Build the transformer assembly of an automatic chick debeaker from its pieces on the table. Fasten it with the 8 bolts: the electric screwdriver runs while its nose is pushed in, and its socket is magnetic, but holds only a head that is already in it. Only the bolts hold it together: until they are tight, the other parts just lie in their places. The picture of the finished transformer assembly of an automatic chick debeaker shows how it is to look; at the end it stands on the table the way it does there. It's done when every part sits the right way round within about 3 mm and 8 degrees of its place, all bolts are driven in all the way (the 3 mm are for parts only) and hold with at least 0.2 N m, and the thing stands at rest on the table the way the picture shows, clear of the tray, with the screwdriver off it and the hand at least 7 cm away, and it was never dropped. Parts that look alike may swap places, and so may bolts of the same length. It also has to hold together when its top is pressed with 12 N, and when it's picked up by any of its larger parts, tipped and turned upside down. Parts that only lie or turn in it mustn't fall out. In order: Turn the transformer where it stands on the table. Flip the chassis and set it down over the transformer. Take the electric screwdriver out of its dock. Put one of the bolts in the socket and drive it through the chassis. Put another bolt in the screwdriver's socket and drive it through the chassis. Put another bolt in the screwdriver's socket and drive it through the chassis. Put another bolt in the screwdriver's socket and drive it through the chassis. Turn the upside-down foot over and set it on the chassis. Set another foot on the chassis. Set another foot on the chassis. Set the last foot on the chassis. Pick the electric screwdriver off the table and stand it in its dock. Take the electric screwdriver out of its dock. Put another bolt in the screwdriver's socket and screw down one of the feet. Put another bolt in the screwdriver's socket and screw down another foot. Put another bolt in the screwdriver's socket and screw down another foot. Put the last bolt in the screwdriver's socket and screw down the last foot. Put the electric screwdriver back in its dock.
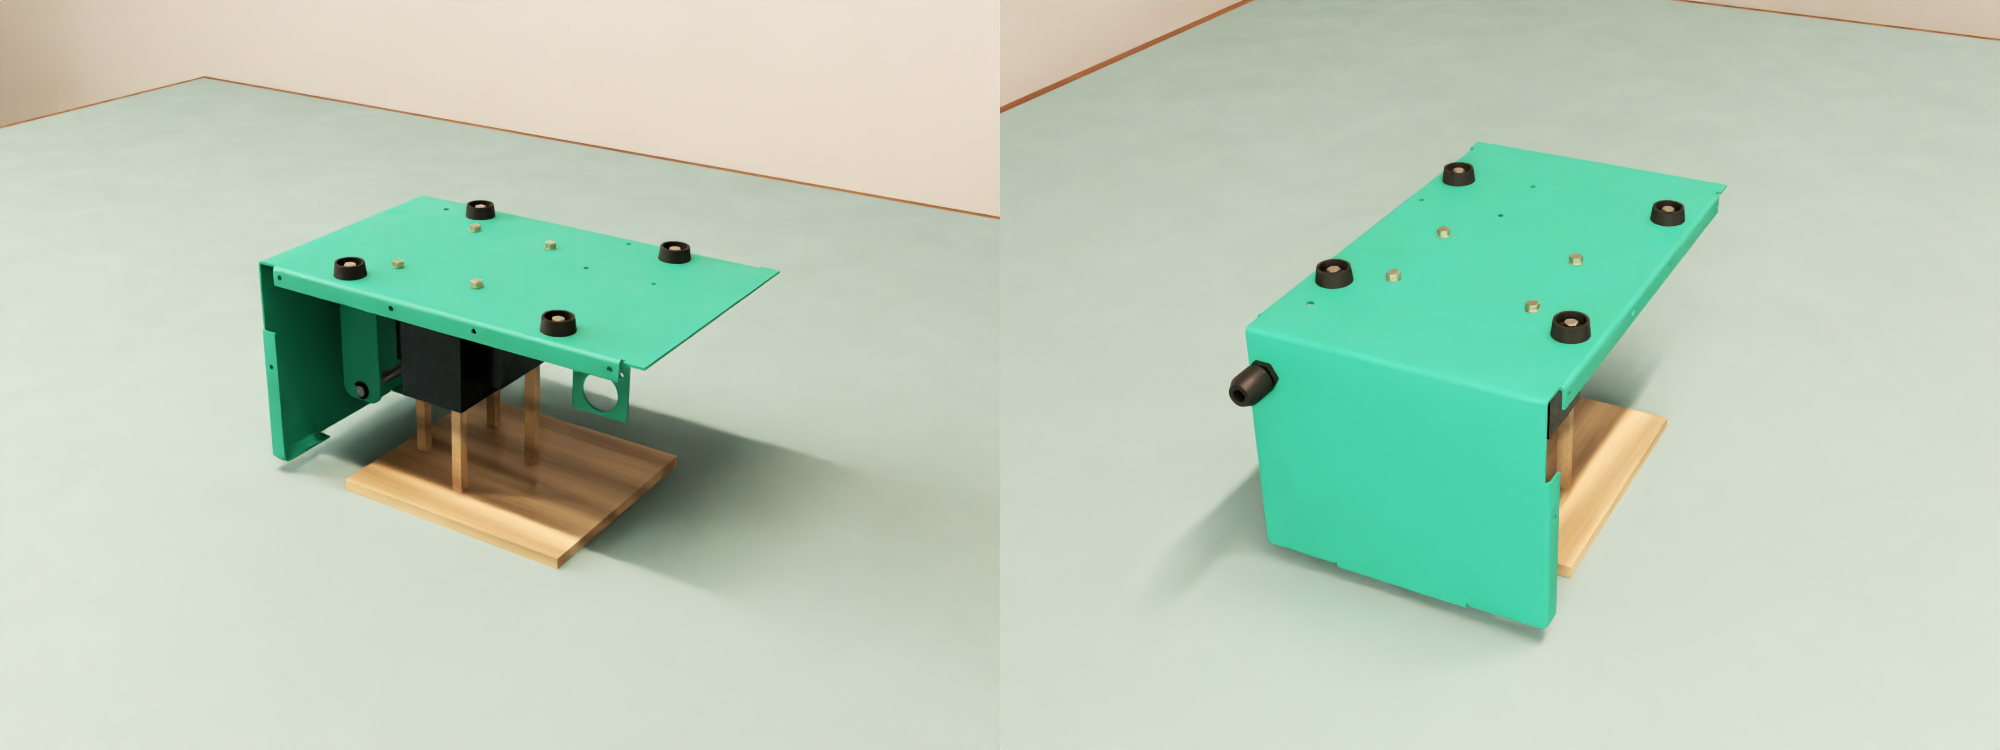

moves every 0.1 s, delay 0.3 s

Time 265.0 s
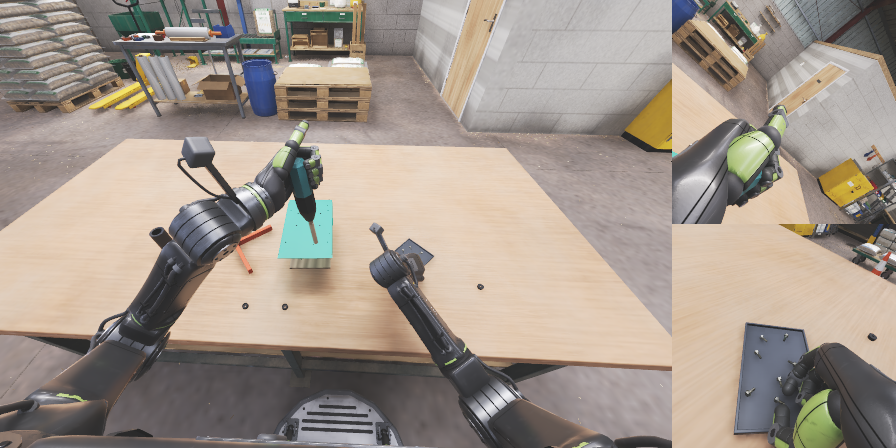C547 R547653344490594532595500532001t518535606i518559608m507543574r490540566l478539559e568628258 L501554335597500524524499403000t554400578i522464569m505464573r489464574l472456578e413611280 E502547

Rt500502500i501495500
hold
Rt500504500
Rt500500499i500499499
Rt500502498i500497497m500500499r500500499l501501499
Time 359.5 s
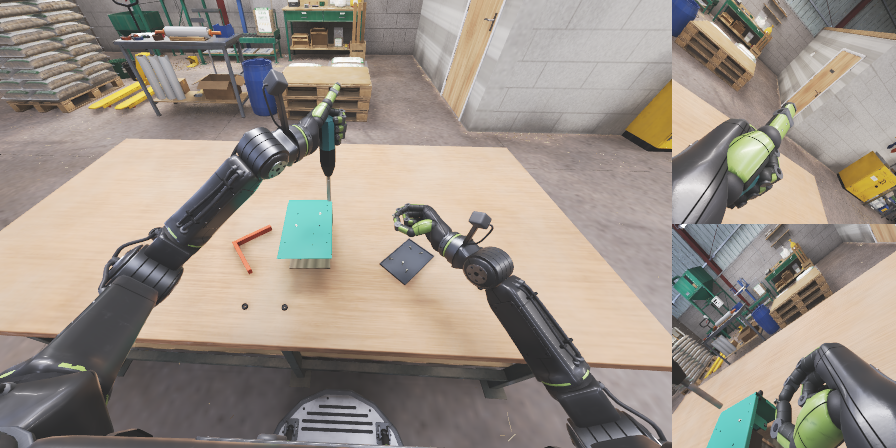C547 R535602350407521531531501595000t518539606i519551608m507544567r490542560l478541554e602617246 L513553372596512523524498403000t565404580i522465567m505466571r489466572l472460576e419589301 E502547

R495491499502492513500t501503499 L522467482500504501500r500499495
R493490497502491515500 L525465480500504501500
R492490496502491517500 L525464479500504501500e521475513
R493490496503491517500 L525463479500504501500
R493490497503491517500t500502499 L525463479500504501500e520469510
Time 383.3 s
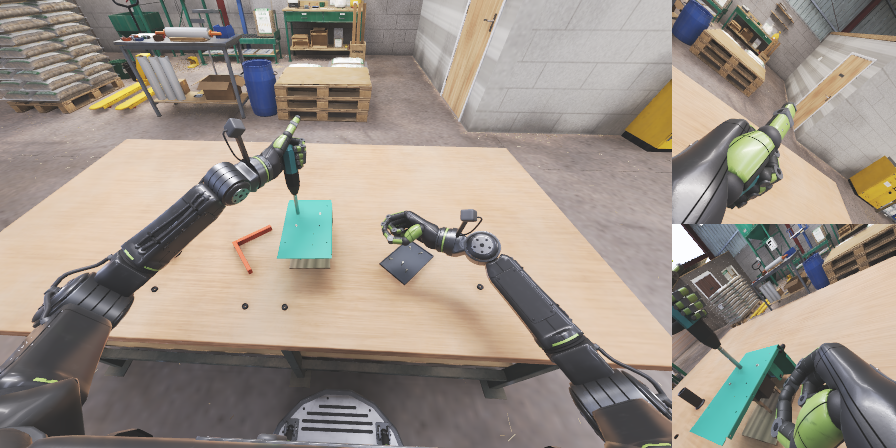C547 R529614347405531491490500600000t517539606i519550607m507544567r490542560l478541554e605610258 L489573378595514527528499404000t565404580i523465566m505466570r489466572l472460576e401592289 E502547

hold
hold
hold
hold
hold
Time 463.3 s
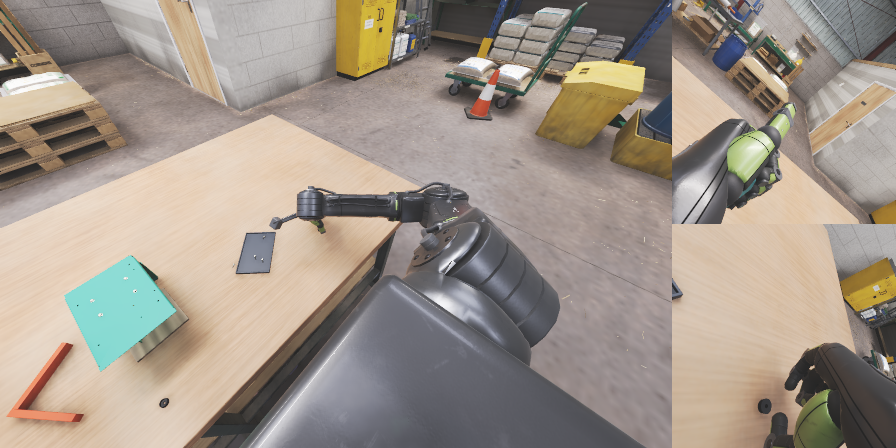C549 R489646373531595507473501596015t517526606i517568608m507544574r490540566l479539560e558593338 L359561274523512597597498477000t565404580i522464565m505466570r489466572l472460576e403601169 E451549

R501505499501502497500
R500504499
R501503500
R501502500
hold
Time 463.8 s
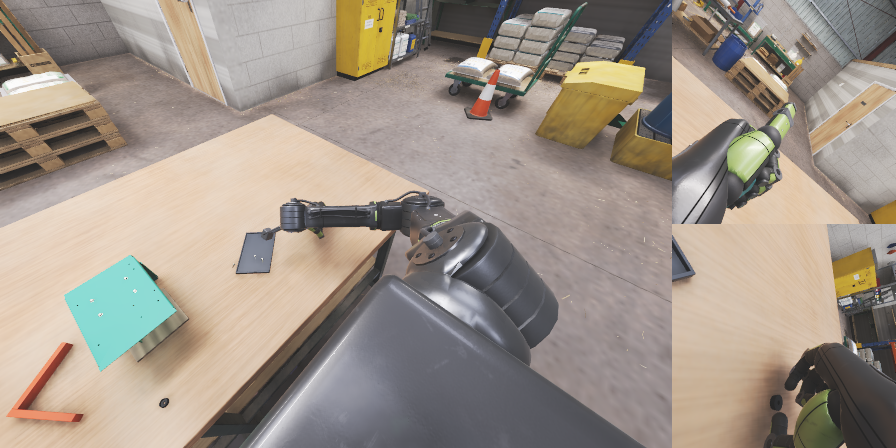C549 R489650372545589509481500598015t517526606i517568608m507544574r490540566l479539560e549598338 L359561274523512597597498477000t565404580i522464565m505466570r489466572l472460576e403601169 E451549

hold
R501499499
hold
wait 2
R501501500
hold
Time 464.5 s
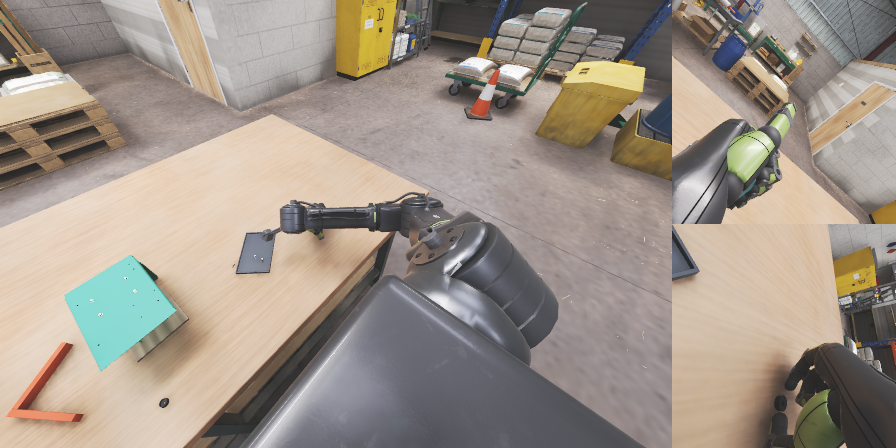C549 R489651372545589509481500598015t517526606i517568608m507544574r490540566l479539560e549598337 L359561274523512597597498477000t565404580i522464565m505466570r489466572l472460576e403601169 E451549

R500501499
Rt500505500i500495500
hold
R501500499i501495500
Rt500502500i501495500
Ri501495500
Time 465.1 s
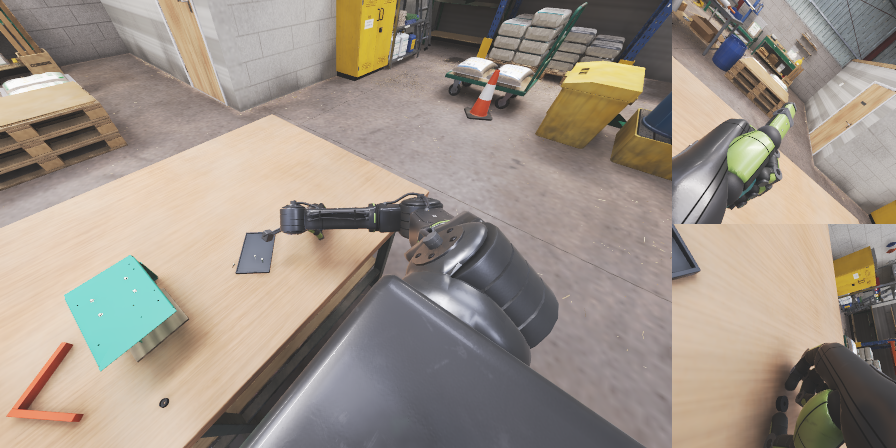C549 R489652372545589509481500598014t517527606i517567608m507544574r490540566l479539560e548599337 L359561274523512597597498477000t565404580i522464565m505466570r489466572l472460576e403601169 E451549

Rt500502500i500495500
Rt500503500i500495501
Rt500501500i500500501
Rt500501499i500499499m500500499r500500499l500500499
Ri501498498m500500497r500500497l500500497
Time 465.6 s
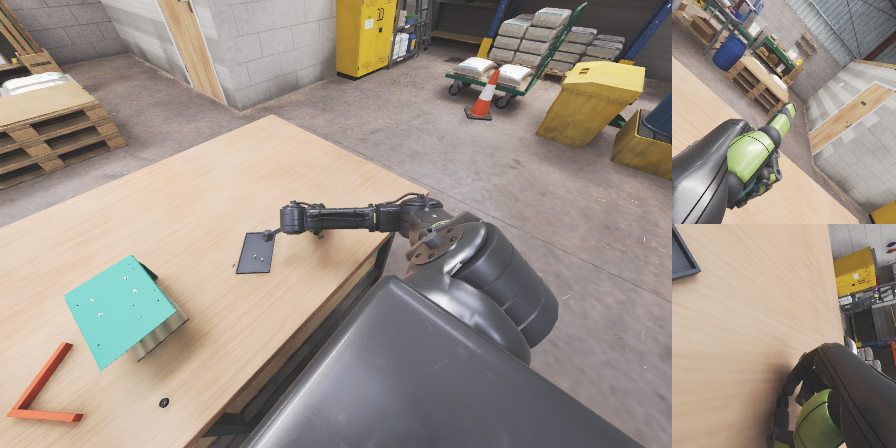C549 R489652372545589509481500598005t517532607i518559608m507544574r490540566l479539560e548599337 L359561274523512597597498477000t565404580i522464565m505466570r489466572l472460576e403601169 E451549

Rt501503498i501496498
R501499500m500500497r500500497l501500497
Rm500500497r500500497l501501498
Rt500502499m500500497l500501498
Rm500500497r499500497l500501498
Rm500500497r499501498
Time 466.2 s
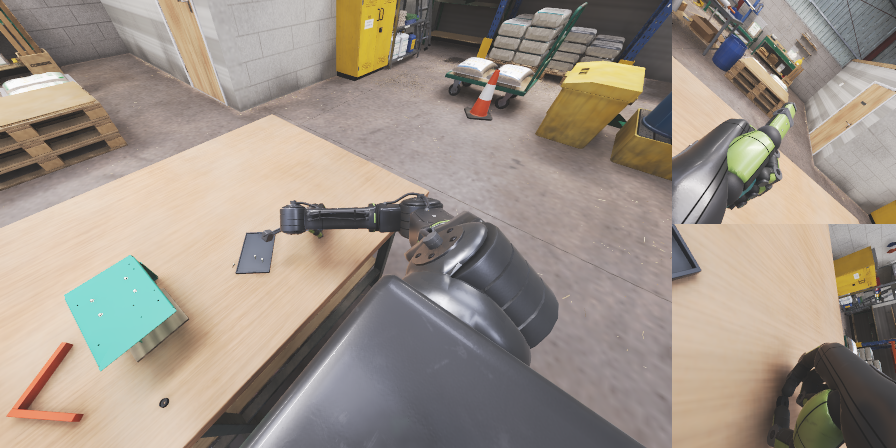C549 R489652372545589509481500598004t518533606i519559607m507544571r491540563l479539556e548599337 L359561274523512597597498477000t565404580i522464565m505466570r489466572l472460576e403601169 E451549

Rl500501499
Rr500501499
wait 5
Re498535470
hold
R505501498500501501500 L501498499
R503498500500500504500
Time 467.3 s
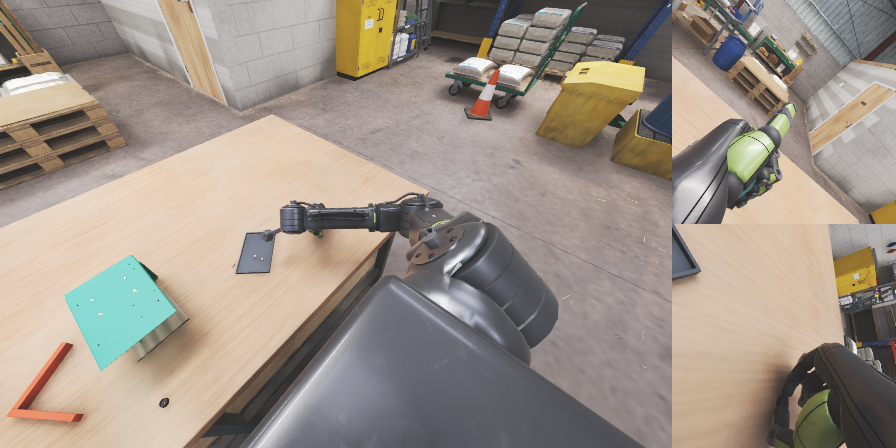C549 R489651373545589509480500598004t518533606i519559608m507544566r490541559l478541554e548599337 L359561274523512597597498477000t565404580i522464565m505466570r489466572l472460576e403601169 E451549

R502497500499500507500
R502497500498500510500
R502496499498500513500
R502496500498500516500
R501496500497500517500
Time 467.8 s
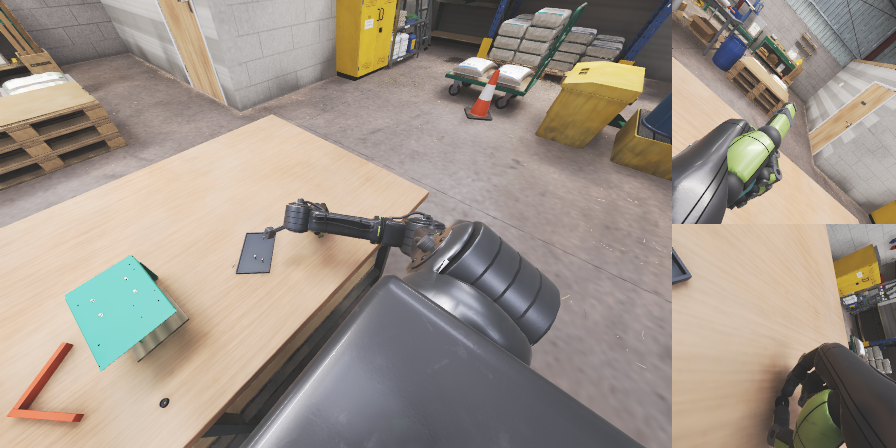C549 R489651372538592507481500598003t518533606i519559608m507544566r490541559l478541554e550607329 L359561274523512597597498477000t565404580i522464565m505466570r489466572l472460576e403601169 E451549

R501497500496500518500
R501498500497500518500
R502498499497500519500
R502499499497500519500
R502499500496500518500
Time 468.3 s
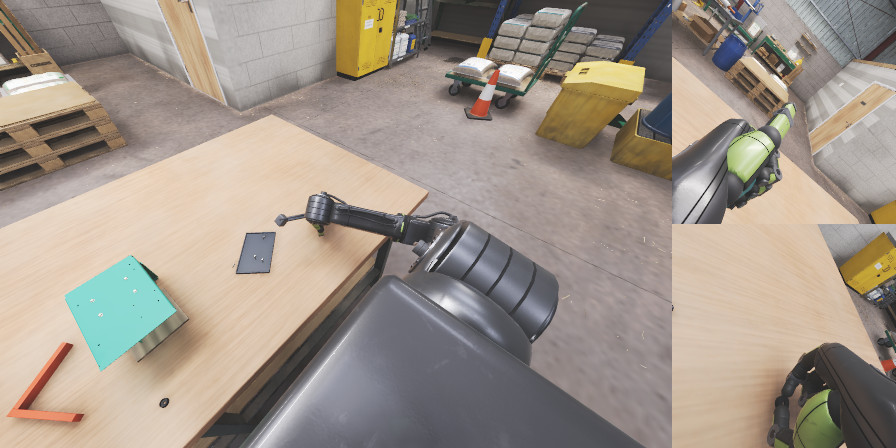C549 R488650372508600502481500598003t518533606i519559608m507544566r490541559l478541554e562605327 L359561274523512597597498477000t565404580i522464565m505466570r489466572l472460576e403601169 E451549

R502500500496500518500
R502501500497500518500
R501501499497500519500
R501500499497500518500
R501501499497500515500e512497491
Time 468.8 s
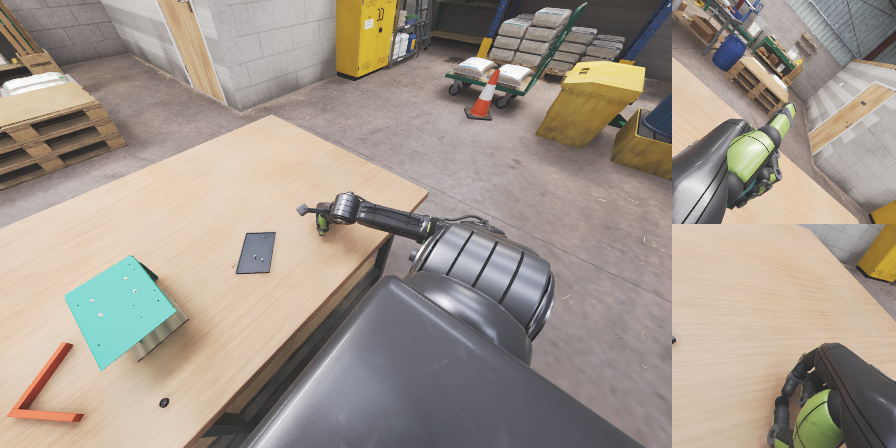C549 R487650372474596495481500598003t518533606i519559608m507544566r490541559l478541554e575601321 L359561274523512597597498477000t565404580i522464565m505466570r489466572l472460576e403601169 E451549

R501500500498500512500
R501500500499500509500
R501499500499500506500t499501499i500496498
hold
hold
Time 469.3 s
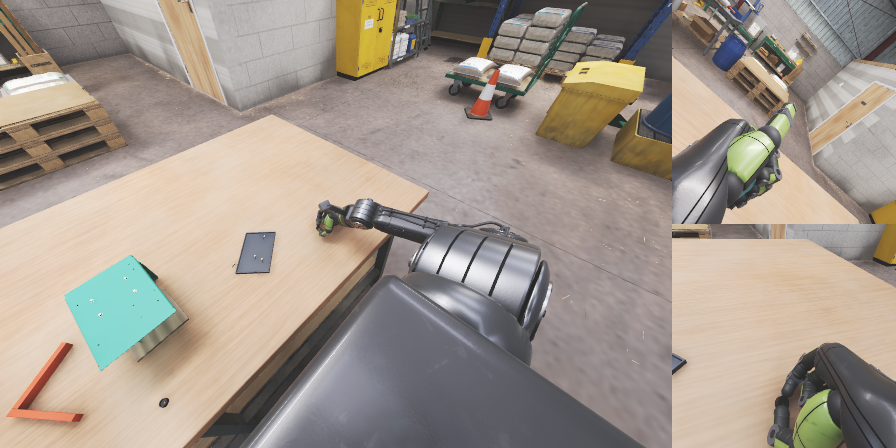C549 R486650372448585490481500598003t518533606i519559608m507544566r490541559l478541554e582600315 L358561274523512597597498477000t565404580i522464565m505466570r489466572l472460576e402601169 E451549

Rt500502499
hold
R500499499
hold
R500500499
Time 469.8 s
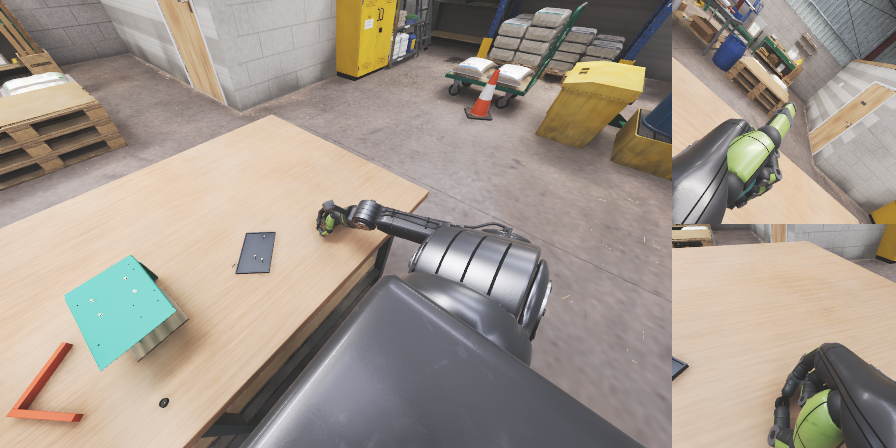C549 R486650372445583490481500598003t517533607i518559607m507544566r490541559l478541554e583600314 L358561274523512597597498477000t565404580i522464565m505466570r489466572l472460576e402601169 E451549

R501501499
R503501500
R504501500
R505501500
R505501500
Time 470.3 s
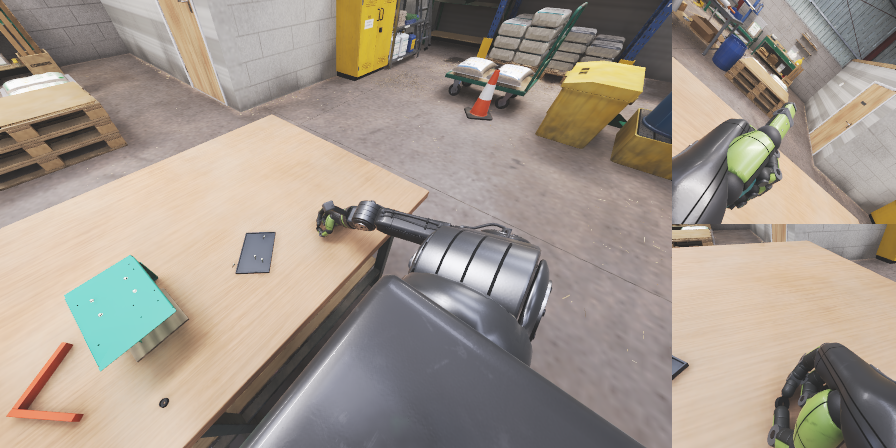C549 R486651372445583490481500598003t518533607i518558607m507544566r490541559l478541554e583600314 L358561274523512597597498477000t565404580i522464565m505466570r489466572l472460576e402601169 E451549

R505500500
R504500500
hold
hold
hold
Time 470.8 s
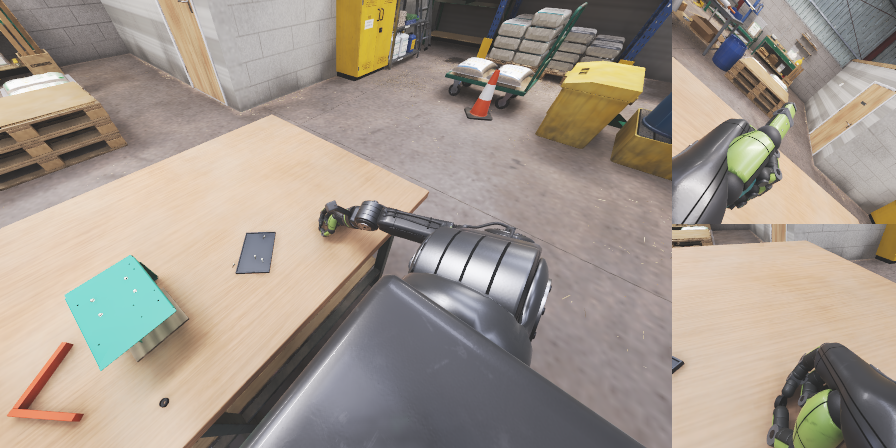C549 R488651372445583490481500598004t518533607i518558607m507544566r490541559l478541554e584599314 L358561274523512597597498477000t565404580i522464565m505466570r489466572l472460576e402601169 E451549

hold
hold
hold
Re495514488
Rt499501499i500498499
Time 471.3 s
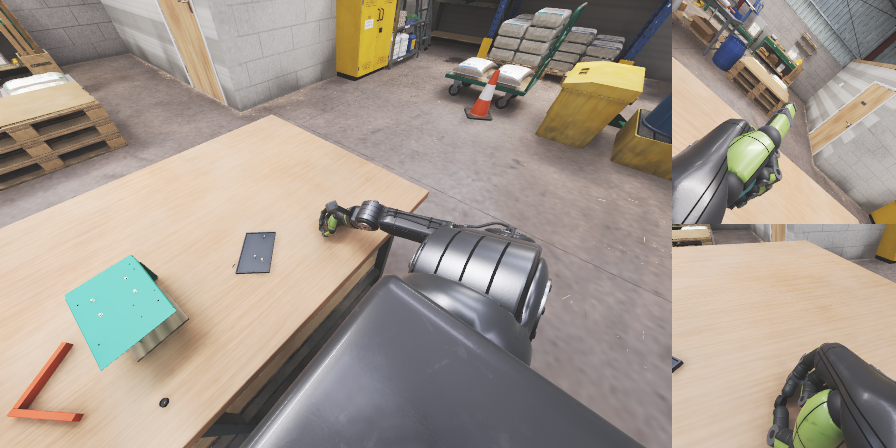C549 R488651372445583490481500598004t518532607i518558607m507544566r490541559l478541554e584599314 L358561274523512597597498477000t565404580i522464565m505466570r489466572l472460576e402601169 E451549

Rt500501500i500499500
R501499500t500498500i500502500
Rt500496500i499504500
Rt500496500
R500499499t500498500i500504500m500500503r500500502l500500502
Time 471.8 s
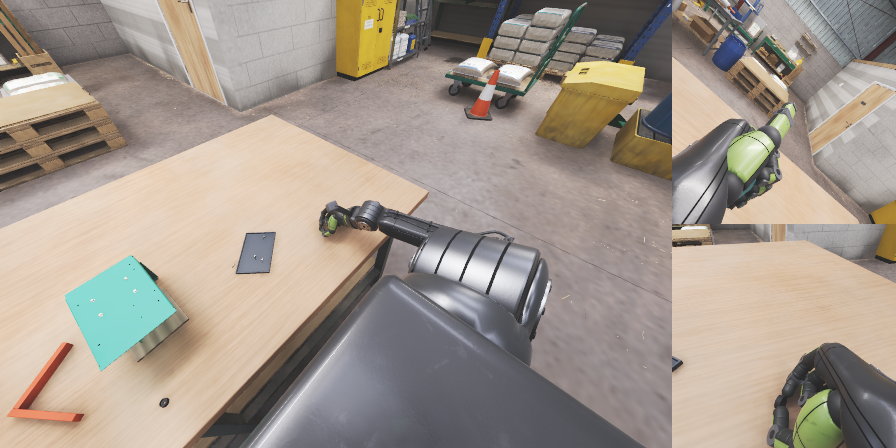C549 R488651372445583490481500598004t518532607i518559607m507544566r490541559l478541554e583603311 L358561274523512597597498477000t565404580i522464565m505466570r489466572l472460576e403601169 E451549

Rm500499505r500498503
Ri500502500m500500506r500498503
Rm500500505r500499503l500500502
R501498500t499501499
R502497500t499500499i499501500r500500502l500500502
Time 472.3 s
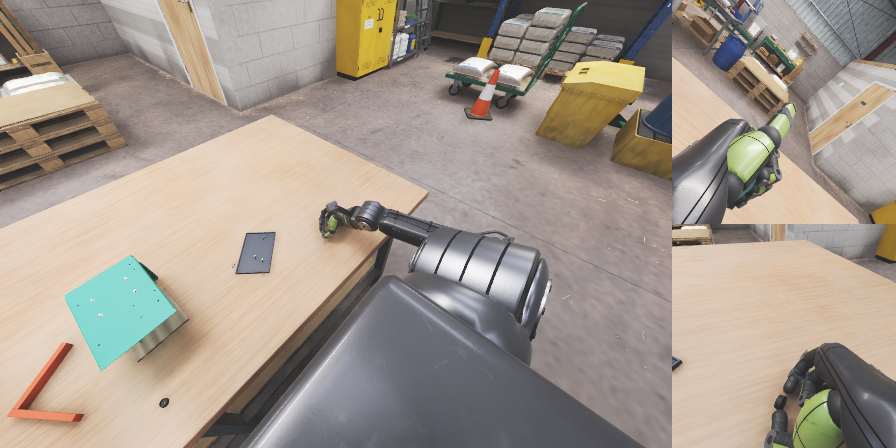C549 R489652372445583490481500598010t518529607i518564607m507543570r490540562l478541555e583602311 L358561274523512597597498477000t565404580i522464565m505466570r489466572l472460576e403601169 E451549

R502496500r500500502
R501494499500500499500t500505500i500496500l501498503
R500492499501500498500t500505500r500501501l501498502
R498492499501500495500i500495500
R494494498502500490500t500502500i500495500
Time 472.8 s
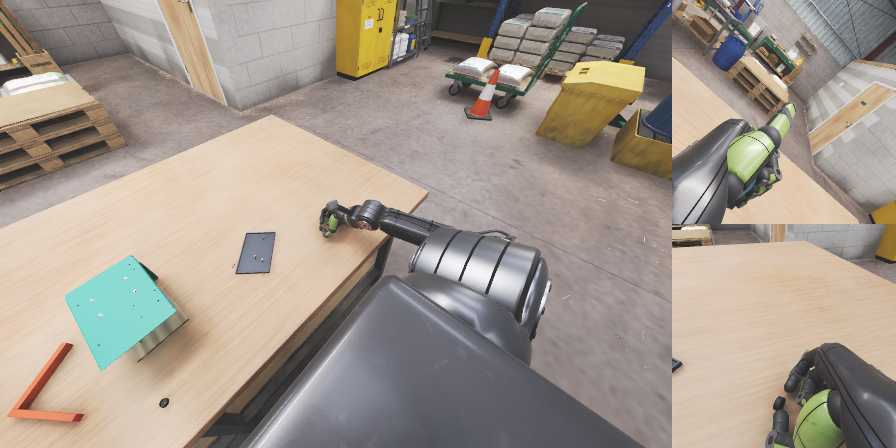C549 R489651372445583490481500598010t517529606i517565607m507544574r490540565l478541558e583602311 L358561274523512597597498477000t565404580i522464565m505466570r489466572l472460576e402601169 E451549

R490497497503500485500
R489498497503500483500t500501500i500495500
R490499498503500485500t500502500i500495500
R494501498502500489500t500503500i500495500
R498503498501500493500t500503500i500495500
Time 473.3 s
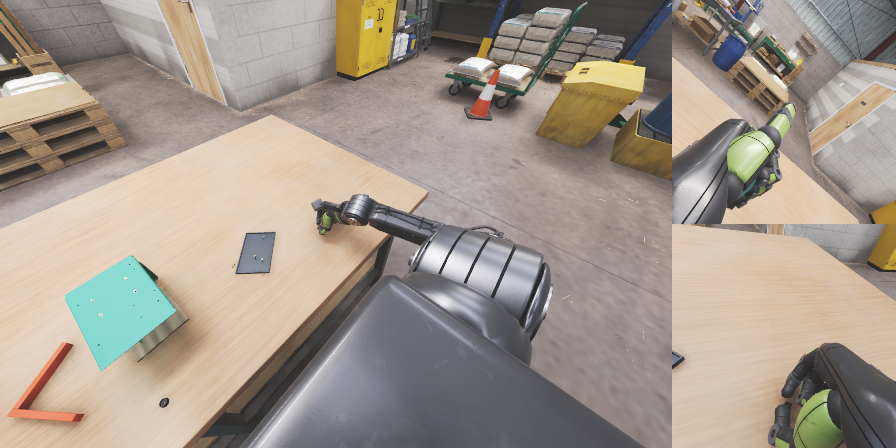C549 R486648372461592493481500598001t517534606i518558608m507544574r490540566l479539560e579603315 L358561274523512597597498477000t565404580i522464565m505466570r489466572l472460576e402601169 E451549

R502504499501500497500t500503500i500497500
R504503500t500503500
R506501501t500504500
R507499502t500504500
R508499502t500500499i500498499
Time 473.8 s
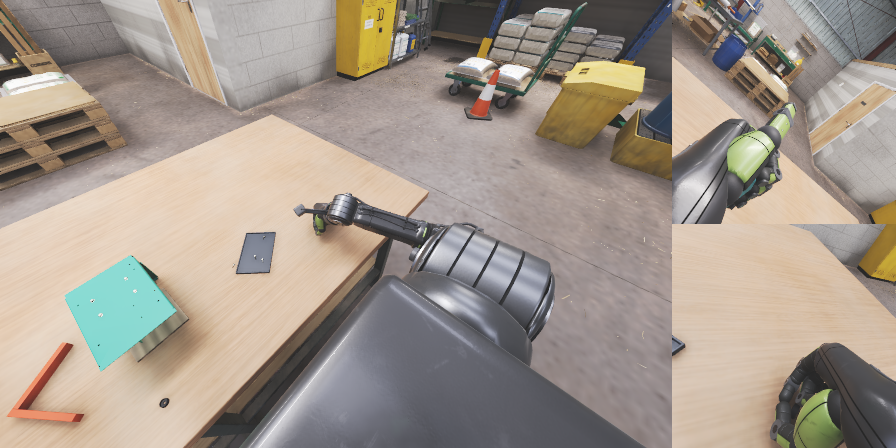C549 R485650371475597496481500598000t517538606i519552608m507544574r490540566l479539560e573605319 L359561274523512597597498477000t565404580i522464565m505466570r489466572l472460576e403601169 E451549

R509500501i500498499
R508500501t500495500i499504499
R508498501500500499500t500490501i499513500
R508493501501500495500t500488500i498516500
R507488501502500491500
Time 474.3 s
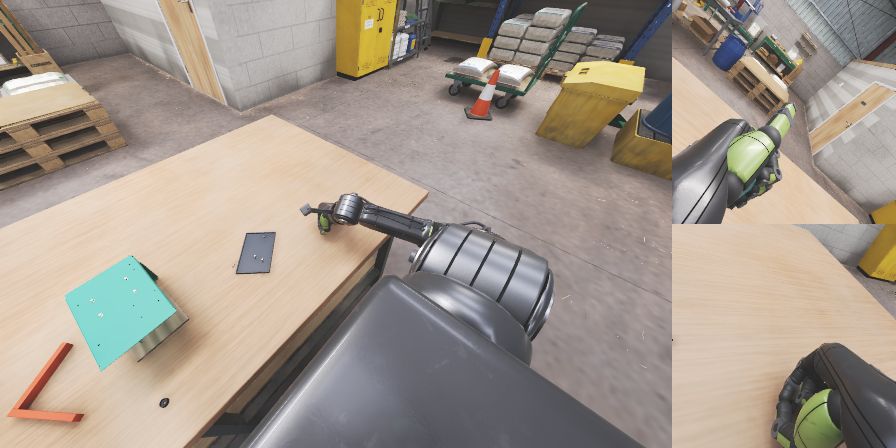C549 R489651372475597496481500598000t517539606i519552608m507544574r490540566l479539560e576604318 L359561274523512597597498477000t565404580i522464565m505466570r489466572l472460576e403601169 E451549

R506483500503500487500
R505482500503500485500
R504484500502500488500
R503490499501500492500
R502495499
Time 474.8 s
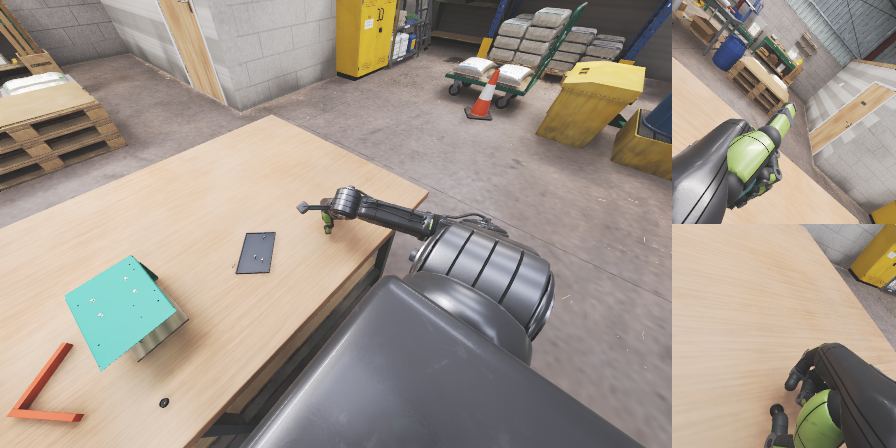C549 R493646373490599499481499598014t517526606i517568608m507544574r490540566l479539560e575600322 L358561274523512597597498477000t565404580i522464565m505466570r489466572l472460576e403601169 E451549

hold
hold
hold
hold
hold
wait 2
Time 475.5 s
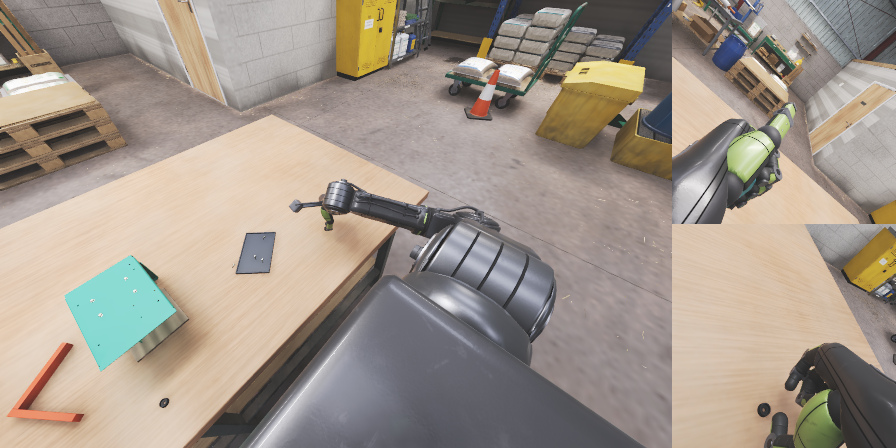C549 R494642373500600500481500598015t517526606i517568608m507544574r490540566l479539560e572599326 L359561274523512597597498477000t565404580i522464565m505466570r489466572l472460576e403601169 E451549

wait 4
Rt500502500i500498500
R501501499i500497499l500500499
R501504499t500503499i501497499m500500497r500500497l500500497
R501508500t500503499i500497499
R501511500t500500501i500501500m499500501r500500501l500500501
R501513500500500499500t500499501i500501501r500500502l500500502e499502499
R501514500
R500511500m500500501r500500501
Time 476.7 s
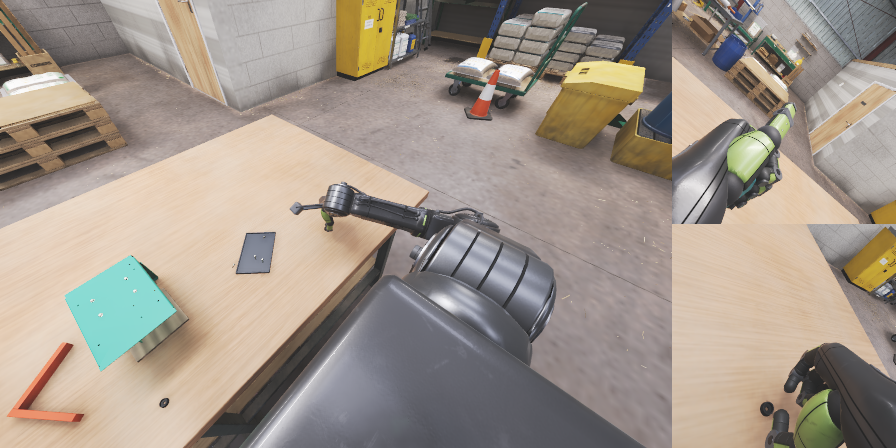C549 R494645373500600500481500598009t517529605i518564607m507544571r490540563l479539557e572600325 L359561274523512597597498477000t565404580i522464565m505466570r489466572l472460576e403601169 E451549

R500509499
R501505499
R501502499
hold
hold
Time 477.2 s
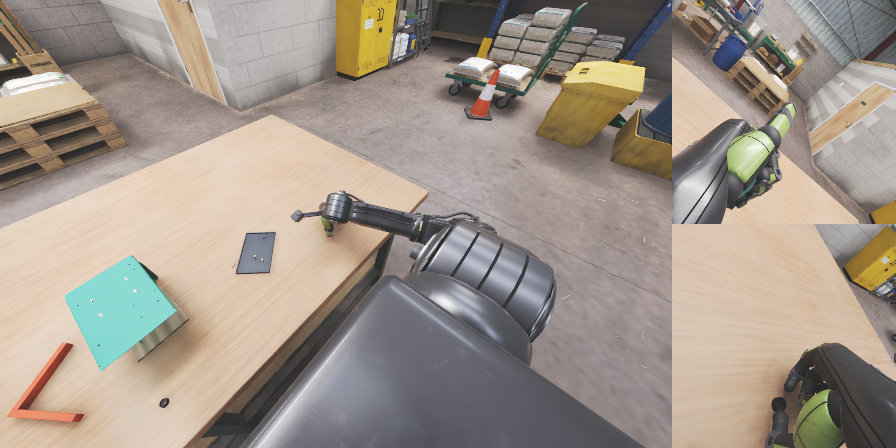C549 R494652374501600500481500598011t517528607i518566608m506543574r490540566l478539559e571602324 L359561274523512597597498477000t565404580i522464565m505466570r489466572l472460576e403601169 E451549

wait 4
R501501499
R501502499
R501503499
hold
R501502499
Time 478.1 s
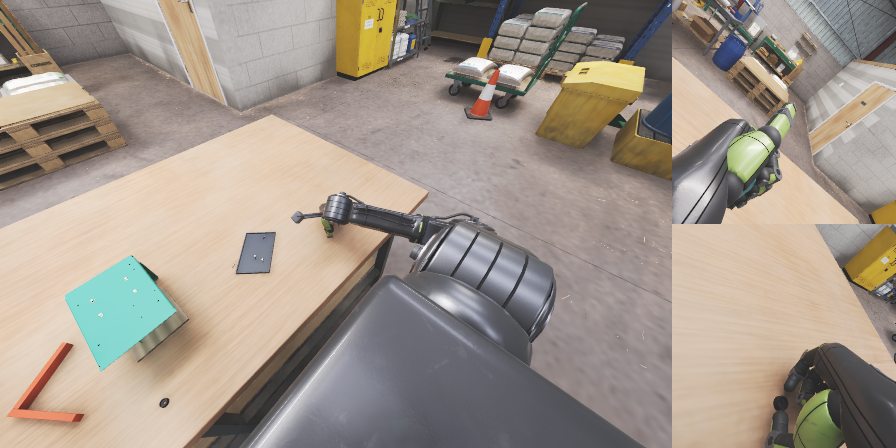C549 R494653373501600500481500598011t517528607i518566608m506543574r490540566l478539559e571602323 L359561274523512597597498477000t565404580i522464565m505466570r489466572l472460576e403601169 E451549

Rt500503500i500498501
R501501499t500502499i500498500
Rt500505499i500496499m500500497r500500498l500500498
Rt501506498i501494498r500500497l501500497
Rm500500497r500500497
Rm500500497r500500497l501501497
Rm500500497r500500497
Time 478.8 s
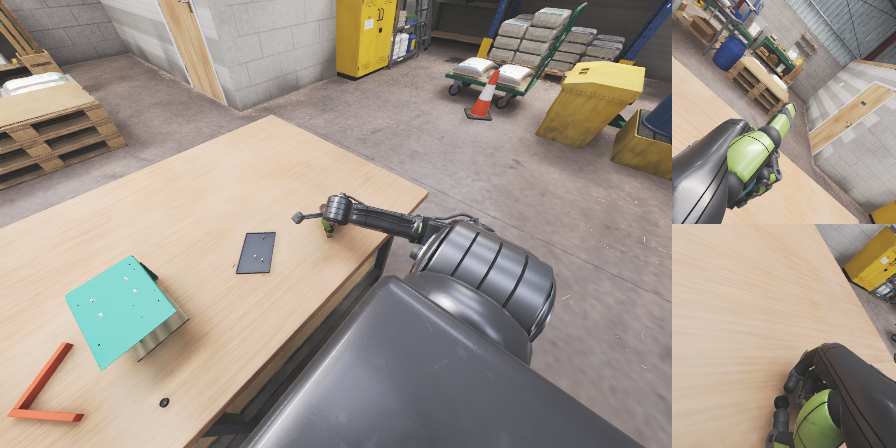C549 R494653374501600501481500598008t517531606i518564607m506543574r490540566l478539559e571602323 L358561274523512597597498477000t565404580i522464565m505466570r489466572l472460576e403601169 E451549

Ri500498500m500500497r500500497l500500498
R500501499t500502500m500500497r500500497l500500498
Rt500503499i500496499m500500497l500500498
Rt500504499m500500497r500501498l500501498
R501500499t500505499i501495499m500500497r500501498
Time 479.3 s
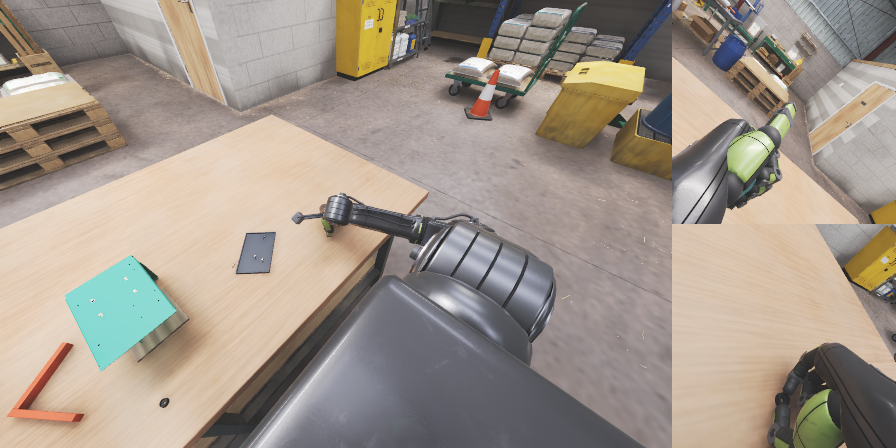C549 R494653374501600500481500598003t518534605i518561606m506543568r490540561l479540555e571602323 L359561274523512597597498477000t565404580i522464565m505466570r489466572l472460576e403601169 E451549

Rm500501498l500501499
Rt500505498r499501499l500501499
R501501499m500501499r499501499
hold
Rr500501499
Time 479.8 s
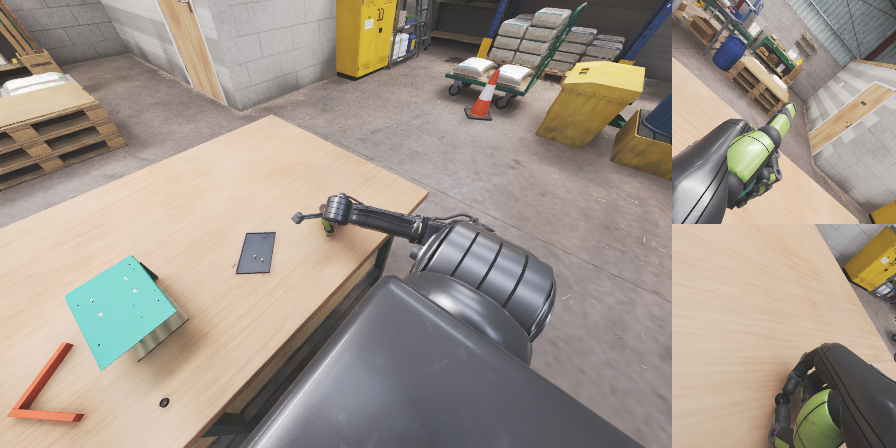C549 R494653374501600500481500598003t518534606i518561607m506544564r491541557l479541552e571602323 L358561274523512597597498477000t565404580i522464565m505466570r489466572l472460576e403601169 E451549

hold
Rr500501499
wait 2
Re486535470
hold
R502500498500500500500i501494498
R501498499
R501492499
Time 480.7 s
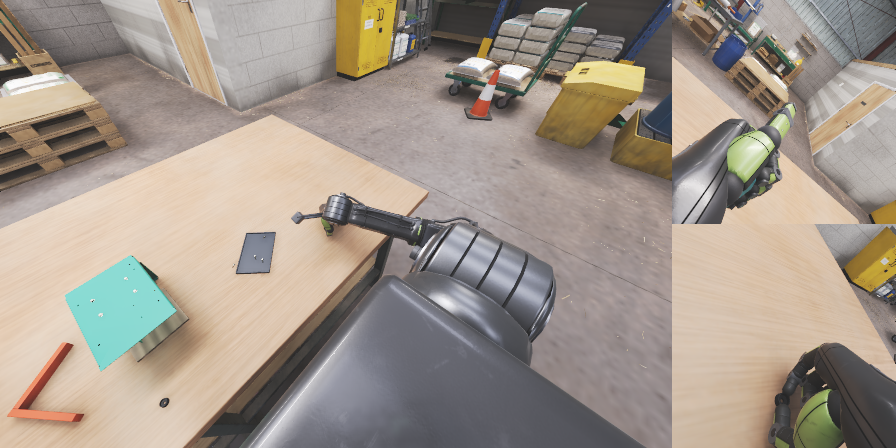C549 R494653374500600501481500598003t518535606i518561607m506545563r490543556l478542551e569608319 L358561274523512597597498477000t565404580i522464565m505466570r489466572l472460576e403601169 E451549

R501485499
R501474500
R501465500
R501457500
R500453499
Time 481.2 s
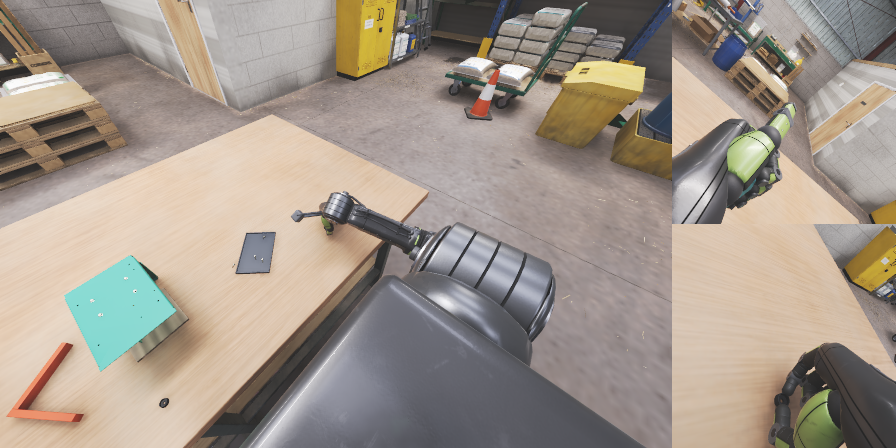C549 R494650373500600500481500598003t517534606i519560607m506545563r490543556l478542551e568610316 L359561274523512597597498477000t565404580i522464565m505466570r489466572l472460576e403601169 E451549

R501451499
R501451500e493484521
R501455500
R501461500
R501471499t501505498
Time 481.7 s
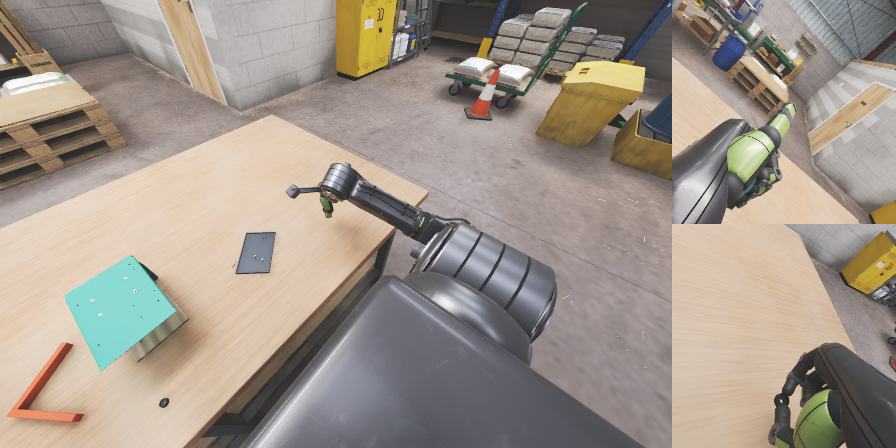C549 R494627373500600501481499598003t517534606i519560607m506545563r490543556l478542551e567605324 L359561274523512597597498477000t565404580i522464565m505466570r489466572l472460576e403601169 E451549

R501481499
R501491499
R501496500t501506497i501494497
hold
hold
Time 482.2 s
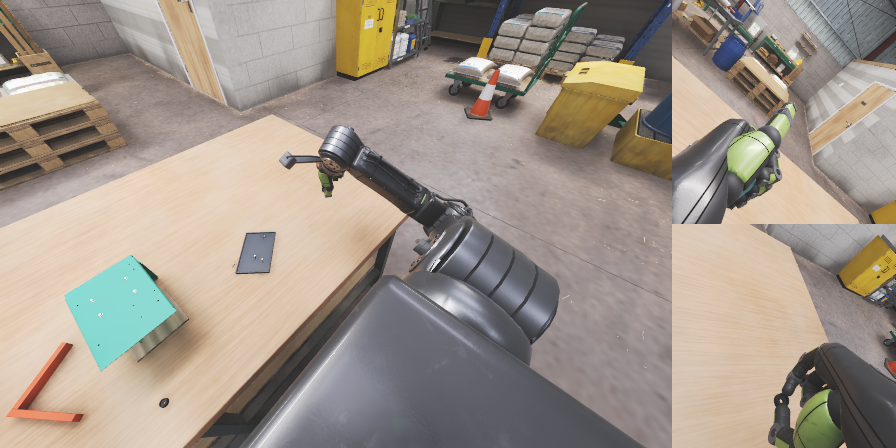C549 R494609373501600501481500598003t518534606i519560607m506545563r490543556l478542551e563599332 L359561274523512597597498477000t565404580i522464565m505466570r489466572l472460576e403601169 E451549

hold
hold
B500505500
B500514500
B500524500
B500534500
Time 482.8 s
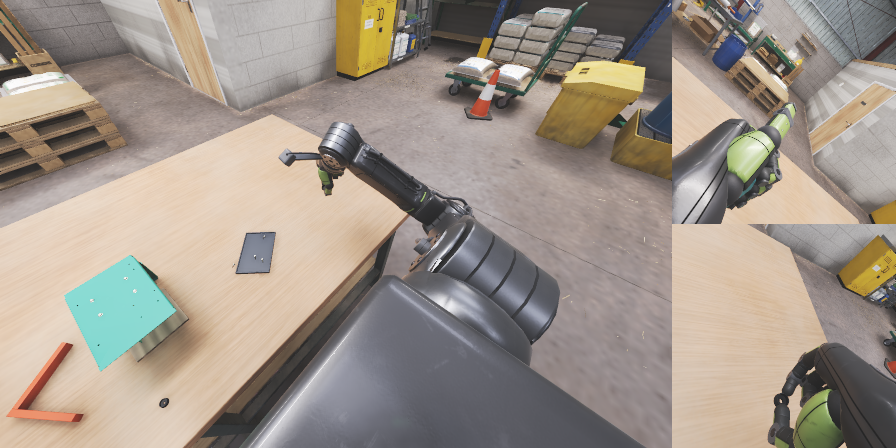C549 R494609373501600501481500598003t518534606i519560607m506545563r490543556l478542551e563598332 L359561274523512597597498477000t565404580i522464565m505466570r489466572l472460576e403601169 E451549

B500543500
B500551500
B500556500
B500560500
B500563500
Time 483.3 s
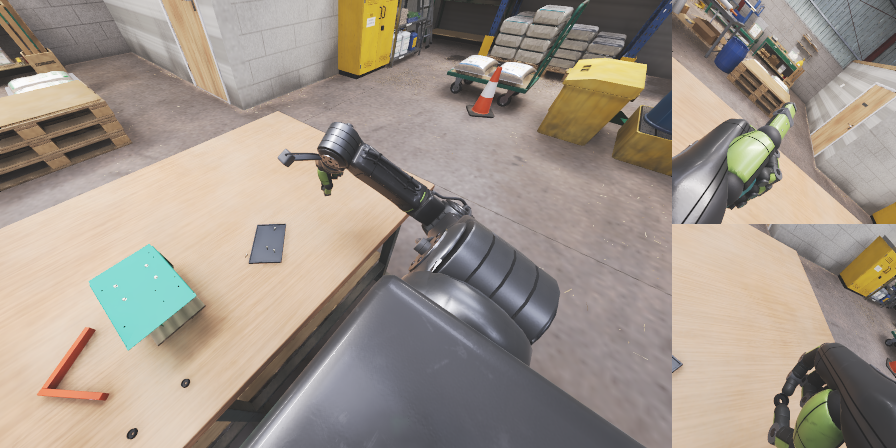C550 R494609373500600500481500598003t518534606i519560607m506545563r490543556l478542551e562598331 L358561274523513597597498477000t565404580i522464565m505466570r489466572l472460576e402601168 E451549

B500564500
B500562500
B500560500
B500555500
B500548500
